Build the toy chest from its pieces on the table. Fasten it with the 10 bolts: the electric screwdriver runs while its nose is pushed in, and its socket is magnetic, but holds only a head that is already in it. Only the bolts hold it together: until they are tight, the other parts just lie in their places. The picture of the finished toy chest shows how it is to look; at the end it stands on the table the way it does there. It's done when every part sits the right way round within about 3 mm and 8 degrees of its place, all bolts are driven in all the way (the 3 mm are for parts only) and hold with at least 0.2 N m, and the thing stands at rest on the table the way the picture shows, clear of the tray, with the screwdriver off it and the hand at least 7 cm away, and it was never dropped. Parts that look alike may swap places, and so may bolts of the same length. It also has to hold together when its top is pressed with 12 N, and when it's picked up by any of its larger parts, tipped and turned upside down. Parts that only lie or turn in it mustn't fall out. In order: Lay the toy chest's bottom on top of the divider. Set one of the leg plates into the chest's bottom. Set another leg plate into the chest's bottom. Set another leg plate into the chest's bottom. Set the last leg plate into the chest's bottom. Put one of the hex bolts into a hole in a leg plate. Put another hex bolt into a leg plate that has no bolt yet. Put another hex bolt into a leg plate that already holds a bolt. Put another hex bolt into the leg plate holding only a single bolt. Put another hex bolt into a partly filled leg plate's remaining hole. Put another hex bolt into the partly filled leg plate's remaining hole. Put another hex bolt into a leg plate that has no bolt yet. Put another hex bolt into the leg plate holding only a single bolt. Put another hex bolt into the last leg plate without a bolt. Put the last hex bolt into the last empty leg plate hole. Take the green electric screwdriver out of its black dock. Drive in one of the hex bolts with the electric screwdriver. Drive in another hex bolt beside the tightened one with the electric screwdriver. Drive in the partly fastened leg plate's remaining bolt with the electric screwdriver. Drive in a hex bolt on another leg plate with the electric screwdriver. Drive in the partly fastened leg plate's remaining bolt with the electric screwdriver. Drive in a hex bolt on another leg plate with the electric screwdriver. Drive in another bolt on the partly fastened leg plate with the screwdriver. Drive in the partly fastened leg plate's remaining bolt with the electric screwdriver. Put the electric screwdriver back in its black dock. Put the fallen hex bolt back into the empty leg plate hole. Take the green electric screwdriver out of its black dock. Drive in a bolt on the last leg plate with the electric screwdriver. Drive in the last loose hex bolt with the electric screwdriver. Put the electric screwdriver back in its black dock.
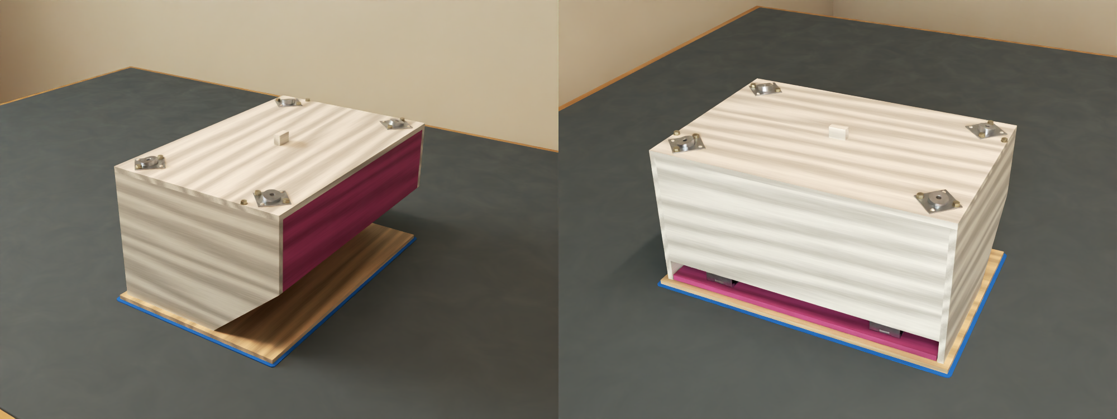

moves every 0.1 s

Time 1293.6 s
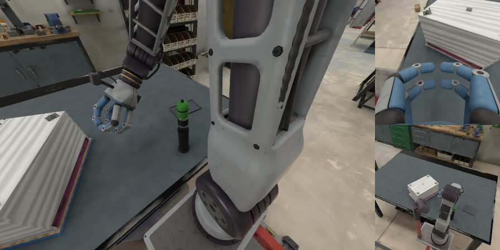C546 R444570314452567443426504567008t518488631i518512630m482511630r482489631e515468290

R525518543512504491500
R525518543512504491500t500501500i500499500
R524519544512504492500
R524520544512504492500
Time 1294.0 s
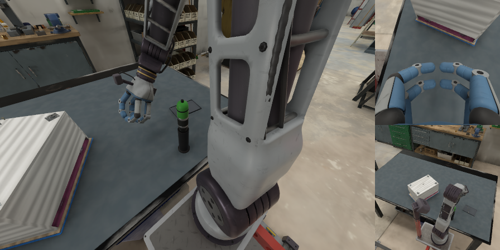C546 R454578332457580457430501572006t518489631i518511630m482511630r482489631e516469294

R524521543512504492500
R524522543512504492500
R524522544512504492500
R525522544512504491500
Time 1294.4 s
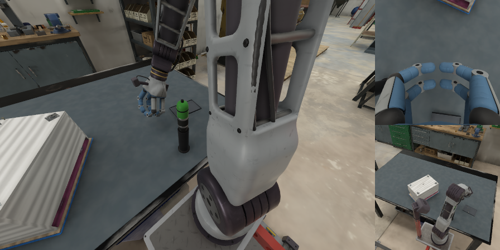C546 R464586350464589473435497575006t518489631i518511630m482511630r482489631e515470300

R525522544513504491500
R524523544513504491500
R523523543513504491500
R523523541512504492500
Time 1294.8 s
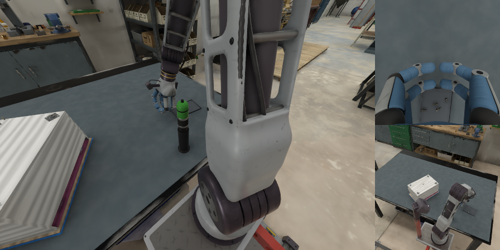C546 R474595368474596490438492578006t518489631i518511630m482511630r482489631e515473308

R521522537512504492500
R518520530510504493500
R513516522507502495500
R508511514504501497500
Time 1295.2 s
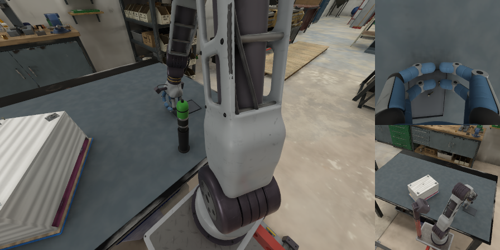C546 R482603381482598503441487580006t518489631i518511630m482511630r482489631e514475314

R504507508
R502503503
R501501501501500500500
hold
